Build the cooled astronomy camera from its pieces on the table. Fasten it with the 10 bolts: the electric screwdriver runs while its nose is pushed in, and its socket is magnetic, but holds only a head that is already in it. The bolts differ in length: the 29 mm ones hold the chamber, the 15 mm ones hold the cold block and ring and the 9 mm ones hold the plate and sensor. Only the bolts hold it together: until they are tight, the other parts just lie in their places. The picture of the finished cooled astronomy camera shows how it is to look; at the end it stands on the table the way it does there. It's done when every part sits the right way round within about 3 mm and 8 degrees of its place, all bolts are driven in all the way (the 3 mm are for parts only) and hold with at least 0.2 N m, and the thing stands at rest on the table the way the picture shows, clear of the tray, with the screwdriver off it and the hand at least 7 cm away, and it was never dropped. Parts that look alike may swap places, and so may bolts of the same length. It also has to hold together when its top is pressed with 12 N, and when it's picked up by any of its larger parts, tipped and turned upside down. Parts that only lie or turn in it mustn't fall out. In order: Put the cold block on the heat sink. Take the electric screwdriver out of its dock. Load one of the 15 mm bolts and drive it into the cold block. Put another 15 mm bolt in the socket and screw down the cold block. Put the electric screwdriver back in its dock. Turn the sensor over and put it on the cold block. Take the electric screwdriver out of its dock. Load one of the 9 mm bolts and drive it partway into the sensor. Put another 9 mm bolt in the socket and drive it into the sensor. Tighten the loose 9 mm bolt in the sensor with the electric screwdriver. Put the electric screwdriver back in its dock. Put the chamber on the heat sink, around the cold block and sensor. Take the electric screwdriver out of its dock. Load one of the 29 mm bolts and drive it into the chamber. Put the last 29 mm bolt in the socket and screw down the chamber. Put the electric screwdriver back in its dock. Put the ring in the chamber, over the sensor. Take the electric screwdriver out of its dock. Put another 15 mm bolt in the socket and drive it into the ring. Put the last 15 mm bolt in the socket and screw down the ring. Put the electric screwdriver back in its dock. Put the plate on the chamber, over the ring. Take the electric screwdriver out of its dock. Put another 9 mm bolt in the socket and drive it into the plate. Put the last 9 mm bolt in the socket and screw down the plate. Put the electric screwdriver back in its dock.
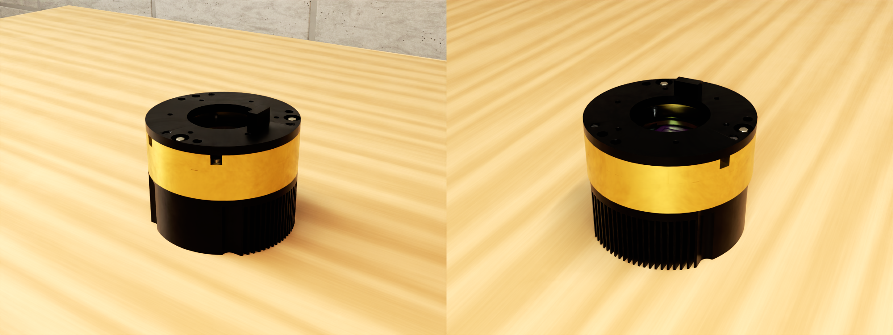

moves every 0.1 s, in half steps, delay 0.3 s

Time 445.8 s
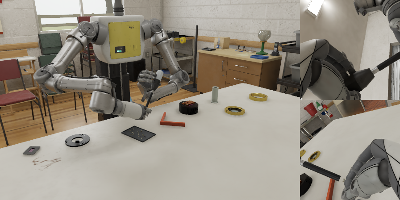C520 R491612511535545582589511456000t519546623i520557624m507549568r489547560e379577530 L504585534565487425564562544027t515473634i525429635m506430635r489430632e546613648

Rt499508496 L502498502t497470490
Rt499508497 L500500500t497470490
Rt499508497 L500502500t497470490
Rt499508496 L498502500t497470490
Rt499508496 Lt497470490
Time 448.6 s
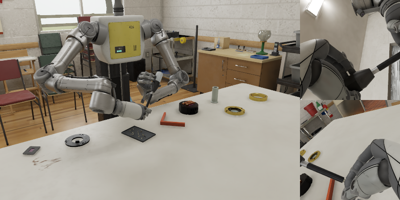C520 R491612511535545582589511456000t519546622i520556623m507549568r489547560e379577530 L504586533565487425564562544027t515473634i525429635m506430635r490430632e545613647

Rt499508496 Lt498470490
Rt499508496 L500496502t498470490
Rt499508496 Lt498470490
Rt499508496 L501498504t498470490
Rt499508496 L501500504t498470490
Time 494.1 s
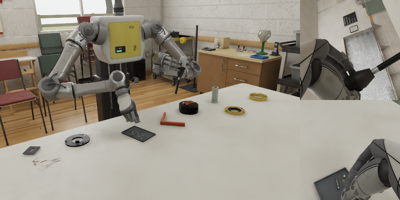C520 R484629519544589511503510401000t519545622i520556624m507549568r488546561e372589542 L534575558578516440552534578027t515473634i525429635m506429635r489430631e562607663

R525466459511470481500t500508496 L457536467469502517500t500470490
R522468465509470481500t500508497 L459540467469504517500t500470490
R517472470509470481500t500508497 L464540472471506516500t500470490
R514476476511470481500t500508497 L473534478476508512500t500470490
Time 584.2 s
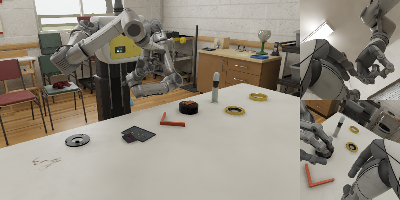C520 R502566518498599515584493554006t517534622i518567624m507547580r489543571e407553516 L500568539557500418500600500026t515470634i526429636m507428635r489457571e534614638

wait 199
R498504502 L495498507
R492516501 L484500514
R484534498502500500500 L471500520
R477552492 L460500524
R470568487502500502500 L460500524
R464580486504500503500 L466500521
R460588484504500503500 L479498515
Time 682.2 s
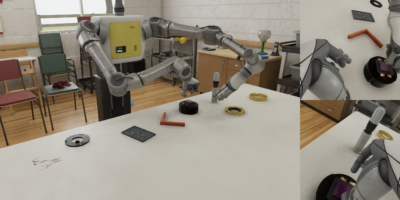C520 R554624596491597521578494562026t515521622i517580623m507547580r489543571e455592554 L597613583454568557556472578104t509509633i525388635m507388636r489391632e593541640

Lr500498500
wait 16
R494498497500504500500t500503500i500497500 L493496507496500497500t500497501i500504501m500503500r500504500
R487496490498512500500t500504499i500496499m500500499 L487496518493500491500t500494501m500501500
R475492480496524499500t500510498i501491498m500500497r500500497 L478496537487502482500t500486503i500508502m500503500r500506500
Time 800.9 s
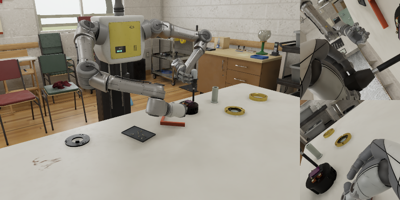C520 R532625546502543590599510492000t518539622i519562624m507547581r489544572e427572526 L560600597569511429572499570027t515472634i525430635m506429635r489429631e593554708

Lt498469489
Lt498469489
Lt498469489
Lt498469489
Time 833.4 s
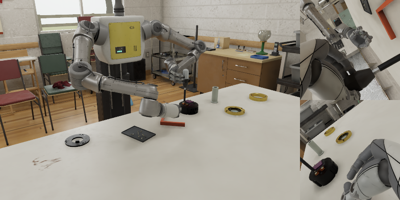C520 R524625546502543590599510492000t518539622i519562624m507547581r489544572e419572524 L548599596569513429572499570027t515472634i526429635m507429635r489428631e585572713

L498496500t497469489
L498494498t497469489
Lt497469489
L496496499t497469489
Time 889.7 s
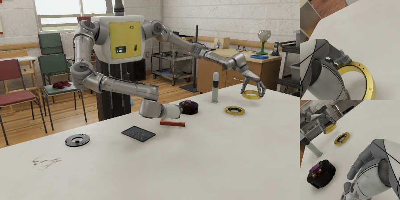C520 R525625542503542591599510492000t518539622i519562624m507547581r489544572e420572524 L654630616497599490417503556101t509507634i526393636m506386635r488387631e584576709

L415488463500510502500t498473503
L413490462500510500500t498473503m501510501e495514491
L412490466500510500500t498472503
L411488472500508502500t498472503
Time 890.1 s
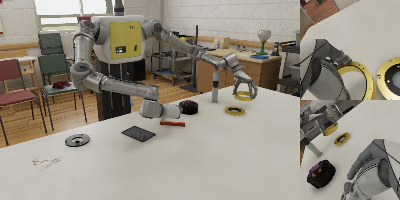C520 R525625542503542591599510492000t518539622i519562624m507547581r489544572e420572524 L637628607496599490421503562101t509507634i526393636m506386635r488387631e582580708

L410488478500508502500t498472503
L408488480502508500500t498472503
L408488482502508500500t498472503
L407486484500508502500t498472503
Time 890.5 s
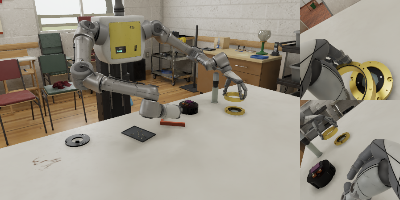C520 R525625542503542591599510492000t518539622i519562624m507547581r489544572e420572524 L617627599495599490426503567101t509507634i526393636m506386635r488387631e580584708

L405488485500510502500t498472503
L407488488500508500500t498472503
L406492490502508500500t497473503
L406494492502508502500t497473503e489520480
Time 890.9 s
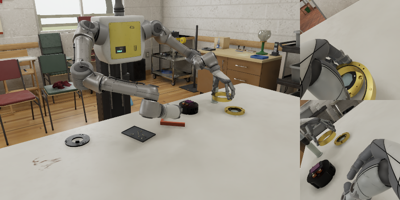C520 R525625542503542591599510492000t518539622i519562624m507547581r489544572e420572524 L597625596495599491430503571101t509507634i526393636m507386635r488387631e577589707

L408494494502508502500t497472503
L408492496500508500500t497472503
L409492498500506500500t497472503
L411494500502506502500t497472502
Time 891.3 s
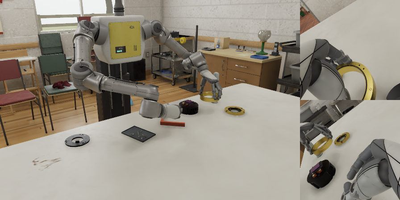C520 R525625542503542591599510492000t518539622i519562624m507547581r489544572e421572524 L578624594494599492434502575101t509507634i526393637m507386635r488387631e574594703

L419500502502506502500t497472502
L433506502500506500500t497473502r501507502
L451512503t497473502
L469516503t497473503
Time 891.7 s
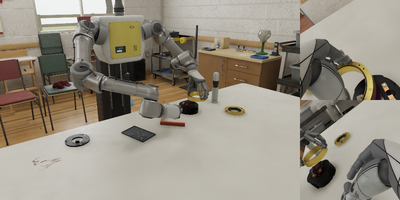C520 R525625542503542591599510492000t518539622i519562624m507547581r489544572e421572524 L560623594493599492437502577101t509507634i526393637m507386635r488387631e569601699

L485516504502502500500t496473503r501506501
L493512503t496473503r501505501e502500500
L498506502t496472503i499512502
Lt496472503
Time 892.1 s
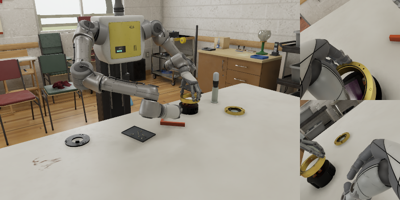C520 R525625542503542591599510492000t518539622i519562624m507547581r489544572e421572524 L552626594493599492438502578101t509507634i526393637m507387635r488387631e565604698

Lt496472503
Lt496472502
Lt496472502
Lt496472502
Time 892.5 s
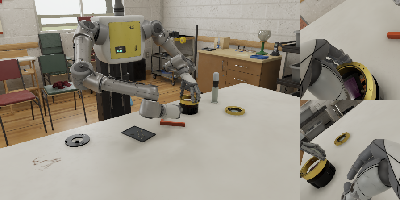C520 R525625542503542591599510492000t518539622i519562624m507547581r489544572e421572524 L552628594493599492439502579101t509507634i526393637m507387635r488387631e565604699

Lt496473502r501506501
Lt496473502
Lt496473502
Lt496473503m500509500
Lt496473503
Lt496472503
Lt496472503
Lt496472503
Lt496472503
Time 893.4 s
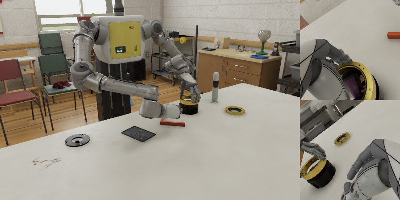C520 R525625542503542591599510492000t518539622i519562624m507547581r489544572e421572524 L552628594493599492439502579101t509507634i526393636m507387635r489387631e565604699

Lt496472503
Lt496472503
Lt496472502
Lt496472502r502506501
Lt496472502
Lt495473502
Lt495473502
Lt495473503
Lt495473503
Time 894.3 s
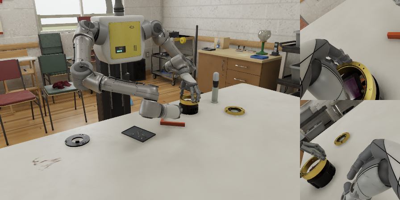C520 R525625542503542591599510492000t518539622i519562624m507547581r489544572e421572524 L552628594493599492439502579101t509507634i526393636m507386635r489387631e565604699

Lt495473503
Lt495472502
Lt495472502
Lt495473502
Lt495473502
Lt495473502r501507502
Lt495473503
Lt495473503
Lt495473503r501506501
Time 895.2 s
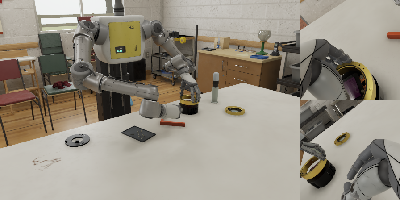C520 R525625542503542591599510492000t518539622i519562624m507547581r489544572e421572524 L552628594493599492439502579101t509507634i526393636m507386635r489387631e565604699

Lt496472503r501505501
Lt496472502
Lt496472502
Lt496473502
Lt495473502
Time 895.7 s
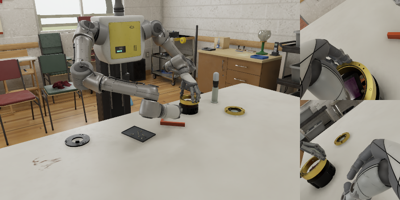C520 R525625542503542591599510492000t518539622i519562624m507547581r489544572e421572524 L552628594493599492439502579101t509507634i526393636m507386635r489387631e565604699

Lt495473502
Lt495473503
Lt495473503
Lt496473503
Lt496473502
Lt496473502
Lt496473502
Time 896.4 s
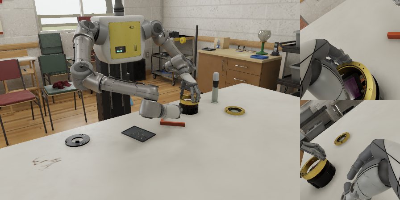C520 R525625542503542591599510492000t518539622i519562624m507547581r489544572e421572524 L552628594493599492439502579101t509507634i526393636m507386635r489387631e565604699

Lt496473502
Lt496473502
Lt496473503i498513502
Lt496473503
Lt496473503
L496494501498500500500t496473502i498512502
L494492501496498499500t496473502
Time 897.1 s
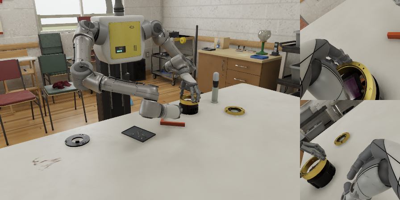C520 R525625542503542591599510492000t518539622i519562624m507547581r489544572e421572524 L552628594493599492439502579101t509507634i526393636m507386635r489387631e565604699

L494492499496498499500t496473502
L494496499496500499500t496473502
L496498499t496473503
L498502500t496473503
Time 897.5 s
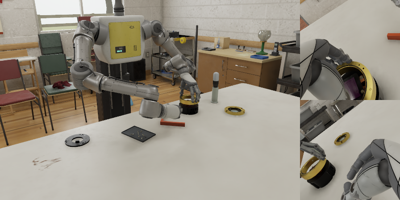C520 R525625542503542591599510492000t518539622i519562624m507547581r489544572e421572524 L552627594493599491438503578101t509507634i526393636m507386635r489387631e564605699

L498504500t496473503
L498506502t496473502i499512502
L500508502t496473502r500505501
L500508502t496473502
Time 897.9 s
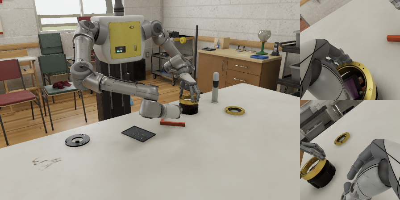C520 R525625542503542591599510492000t518539622i519562624m507547581r489544572e421572524 L551628593493599489438504579101t509507634i526393636m507386635r489387631e564605700

L497506504t496473502
L497504504t495473503
L498504502t495473502r501506501
L498504502t495473502
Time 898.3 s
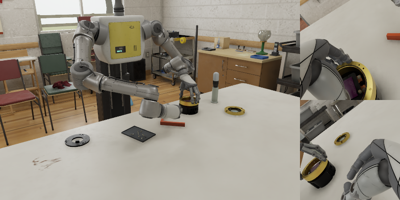C520 R525625542503542591599510492000t518539622i519562624m507547581r489544572e421572524 L552630593493599489438504579100t509507634i527393636m507386635r489387631e563606701

L498504502t495473502r501505501
Lt495473502r501506501
Lt495473502
Lt495473502r501505501
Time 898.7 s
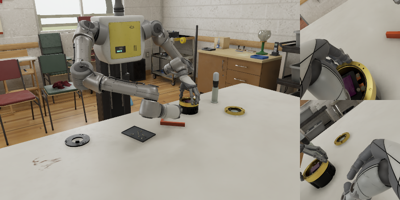C520 R525625542503542591599510492000t518539622i519562624m507547581r489544572e421572524 L551631594493599489438504579101t509507634i527393636m507386635r489387631e562606702

Lt495473502r501506502
Lt495473502
Lt495473502r501505501
Lt495473502r501506501
Lt495473502
Lt495473502
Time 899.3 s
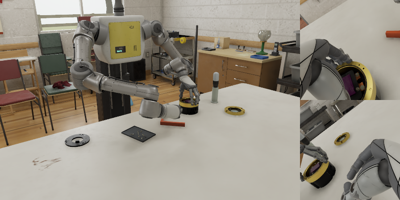C520 R525625542503542591599510492000t518539622i519562624m507547581r489544572e421572524 L551632594493599490438504578100t509507634i527393636m507386635r489387631e562606701

Lt495473502
Lt495473502
Lt495473503
Lt495473503
Lt495473502
Lt496473502
Lt496473502
Lt496473502
Lt496473502
Lt496473502
Lt496473503
Lt496473503
Lt496473503
Lt496473502
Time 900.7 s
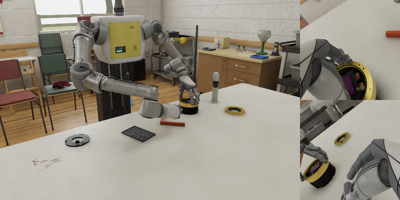C520 R525625542503542591599510492000t518539622i519562624m507547581r489544572e421572524 L551632594493599490438504578101t509507634i527393636m507386635r489387631e562606701

Lt496473502
Lt496473502
Lt496473502i498513502
Lt496473502
Lt496473503
Lt496473503
Lt496473503
Lt496473502r500505501
L500500502t496473502
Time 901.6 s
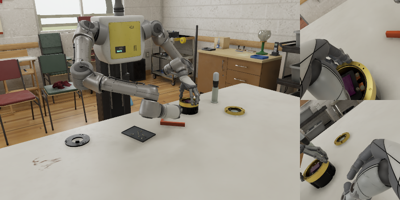C520 R525625542503542591599510492000t518539622i519562624m507547581r489544572e421572524 L551632594493599490438504578101t509507634i527394636m507386635r489387631e562606701

Lt496473502
Lt496473502m500510501r501505501
Lt496474503
Lt496474503
Lt496473503
Lt496473503
Lt496473502
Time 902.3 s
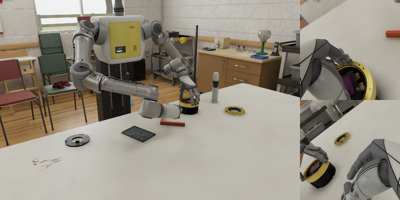C520 R525625542503542591599510492000t518539622i519562624m507547581r489544572e421572524 L551632594493599490438504578101t509507634i527393636m507386635r489387631e562606701

Lt496473502
Lt496473502
L498498502498500498500t496473503
Lt496473503
L498498502500500498500t496473503
Lt496473502
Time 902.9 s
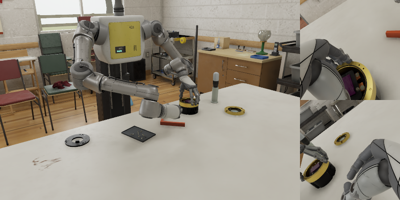C520 R525625542503542591599510492000t518539622i519562624m507547581r489544572e421572524 L551632594493599490438504578100t509507634i527393636m507386635r489387631e562606701

L500500500t496473502
L500500502t496473502
Lt496473503
Lt496473503
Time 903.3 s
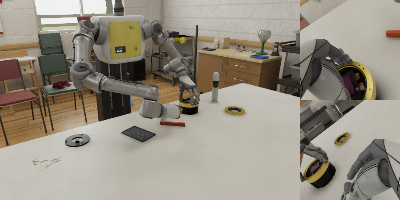C520 R525625542503542591599510492000t518539622i519562624m507547581r489544572e421572524 L551632594494599490438504578101t509507634i527394636m507386635r489387631e562607701

Lt496473503
Lt496473503
Lt496473503
Lt496473502
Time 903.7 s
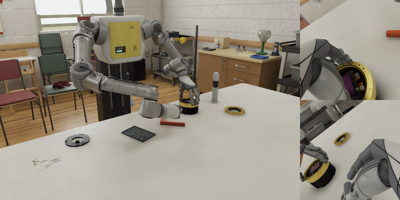C520 R525625542503542591599510492000t518539622i519562624m507547581r489544572e421572524 L551632594494599490438504578101t509507634i527393636m507386635r489387631e562607701

Lt496473502
Lt496473502
Lt496474503
Lt496474503
Lt496473503
Lt496473503
Lt496473503
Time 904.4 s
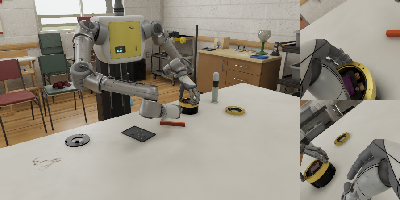C520 R525625542503542591599510492000t518539622i519562624m507547581r489544572e421572524 L551632594494599490438504578101t509507634i527393636m507386635r489387631e562607701

Lt496473503
Lt496473502
Lt496473502
Lt496473502
Lt496474503
Lt496474503
Lt496474503
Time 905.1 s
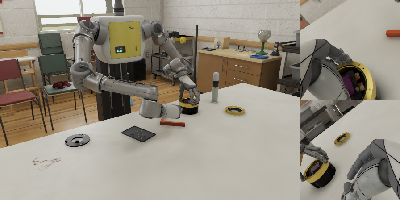C520 R525625542503542591599510492000t518539622i519562624m507547581r489544572e421572524 L551632594494599490438504578100t509507634i527393636m507386635r489387631e562607701

Lt496473503
Lt496473503
Lt496473503
Lt496473503
L500500502t496473503
Lt496473503
Lt496473503
Lt496473503
Lt496473503
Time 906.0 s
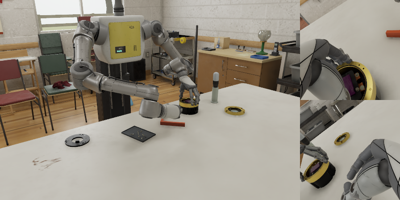C520 R525625542503542591599510492000t518539622i519562624m507547581r489544572e421572524 L551632594494599490438504578101t509507634i526394636m507386635r489387631e562607701

Lt496473503
Lt496473503
Lt496473503
Lt496473503
Lt496473503
Lt496473503
Lt496473503
Lt496473503
Lt496473503m499510501
Lt496473503
Lt496473503
Lt496473503
Lt496473503
Lt495479502i498510502m500508501r501504501
Lt495484502i498507502m500506501r501503501
L500502502t498492501i499504501m500503500r500502500
Lt500500501i500501500m500501500r500501500
Lt500501500i500501500m500500499r500500499
Li500499500m500499499r500499500
L497500504m500498499r500498499
Lt500499500i500498499m500498499r500498499
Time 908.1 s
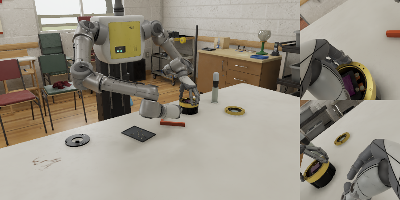C520 R525625542503542591599510492000t518539622i519562624m507547581r489544572e421572524 L551632593494599490438505578103t509508633i527393636m507386635r489387631e562607701

Lt500504498i500495498m500495497r500496497
Li499495498r500496498
Lt500503498i499494497m500498499r500498499
Lt500500499i500492497m500501501r500501501
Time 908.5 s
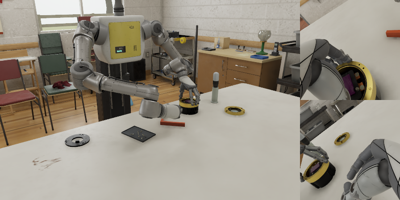C520 R525625542503542591599510492000t518539622i519562624m507547581r489544572e421572524 L551632594494599490438505578104t509510633i527391636m507384633r489384630e561607701

Lt500503498i499488492m500499499r500498499
Lt499506497i499485490m500496498r500495497
Li499492494r500496497
Lt500503499i499498500m500499500r500499499
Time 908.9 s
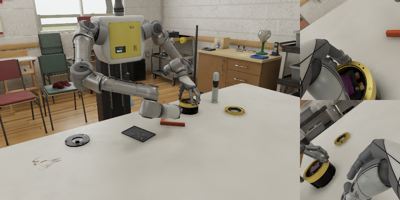C520 R525625542503542591599510492000t518539622i519562624m507547581r489544572e421572524 L551632594494599490438505578104t508513631i526389635m507381632r489382628e561607701

Lt500502499i500501502m500500499r500499499
hold
hold
hold
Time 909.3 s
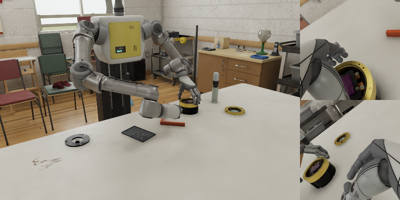C520 R525625542503542591599510492000t518539622i519562624m507547581r489544572e421572524 L551632594494599490438505578104t508519628i525377629m507378630r489378626e561607701

L500490500
L500480502
L500472502
L498466502e518488487
L496464501
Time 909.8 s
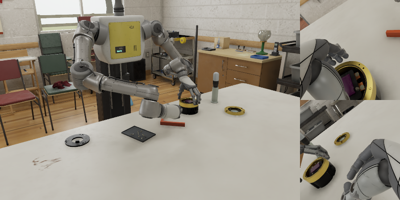C520 R525625542503542591599510492000t518539622i519562624m507547581r489544572e421572524 L551631594494599489438505578104t508520628i525378629m507378629r489377625e562606701

L496470501
L498480502
hold
hold
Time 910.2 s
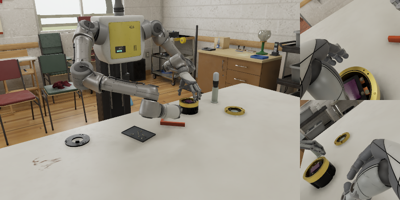C520 R525625542503542591599510492000t518539622i519562624m507547581r489544572e421572524 L551625594494599489438505578104t508520628i525378629m507378629r489377625e564605699

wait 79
Lt500499501i500502501m500501501r500500501
Lt501495504i500506504m500504504r500503502
Lt501492505i499512506m500507505r500506504
Lt501491504i500509504m500508505r500509505
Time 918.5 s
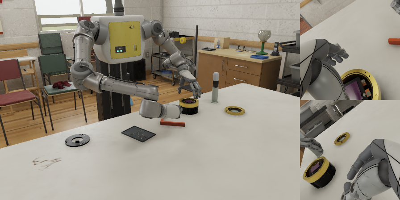C520 R525625542503542591599510492000t518539622i519562624m507547581r489544572e421572524 L551623594494599490438505578104t508520628i525378629m507378629r489377625e565604698

Li500505502m500506503r500507504
hold
hold
hold
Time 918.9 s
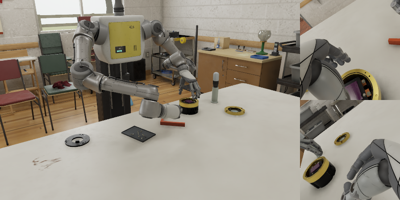C520 R525625542503542591599510492000t518539622i519562624m507547581r489544572e421572524 L551623594494599490438505578104t509511633i525388635m507386635r489385630e565604698

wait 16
R496498501 Lt501496501i500504501m500502500r500502500
R488502496494498499500 L503496509499500492500i500505501m500505500r500505500
R477506490488498498500i500499500 L507494517499500482500t500493501i500505501m500502500r500507500
R462508482480496497500e474482488 L514494528501500468500t500484503i499509502m500504501r500506500
R445514475472494498500 L520494540501500454500t500480502i499511502m500504501r500505500
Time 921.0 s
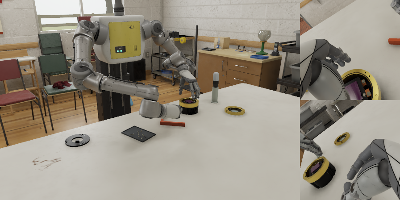C520 R525625542503542591599510492000t518539622i519562624m507547581r489544572e420572524 L551623594494599490438505578104t509509633i525388635m507387635r489387631e565604698

R432518469462492496500 L527494549501504443500t501473501i499515502m500508501
R424522466458490496500 L532496556500508435500t500480499m500506500e506474554
R421524463456490495500 L534496558502512434500t499485498i500508500m500506500r500502500
R417526463456490495500e432464492 L535496560502516434500t500485495i500514497m500517498r500505500
